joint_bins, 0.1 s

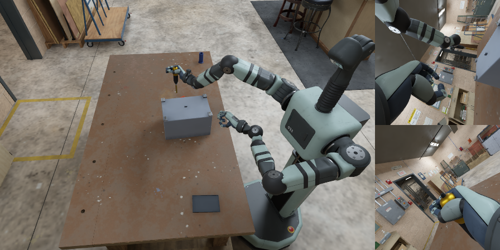R joints 119 34 -25 79 29 56 122, 530 -704 417, 94 -32 9, -32 -94 5, 0, tips 13 34 101, 18 37 103, 4 32 102, -10 38 102. L joints 80 -2 70 110 -35 55 -141, 393 -256 365, 67 -47 -57, -8 72 -69, 6, tips 14 -26 91, 15 -53 92, 5 -37 62, -9 -34 55. Torso joints 835. Base. Camera 817 465 1251, -22 -63 -75, -94 33 0

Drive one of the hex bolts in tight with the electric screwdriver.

116 126 129 108 121 117 127 0 128 128 128 128 128 128 128 128 128 128 128 128 128 128 129 128 129 128 128 19 128 128 128 128 128 128 128 128 128 128 128 128 127 128 128 128
